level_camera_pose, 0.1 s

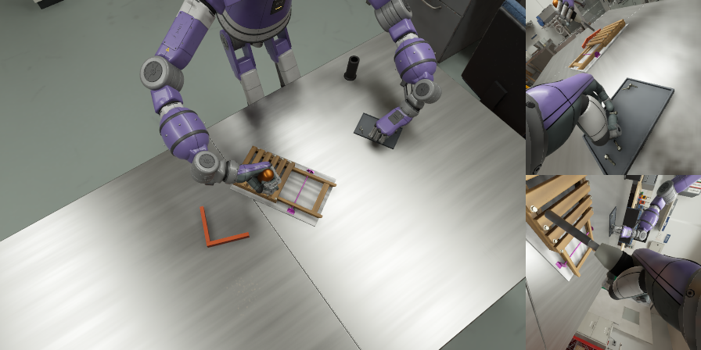R 15 945 416, 67 42 -61, 66 4 75, 0, tips 35 63 103, 20 36 70, 6 35 69, -9 32 63. L 373 1102 703, -8 100 -1, 85 7 53, 1, tips 18 -35 105, 19 -59 107, 6 -43 73, -10 -40 65. Base. Camera 1100, -3 89 45, 100 3 0
R504736354567542439566504575000t500500500i500500500m500500500r500500500 L593776426492600499585507553001t500500500i500500500m500500500r500500500 B500500500

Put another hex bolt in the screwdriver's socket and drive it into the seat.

Rt499502499i501509485m499510487r498512489 L593776426492600499585507553000t501495498i501504498m500500498r500500497
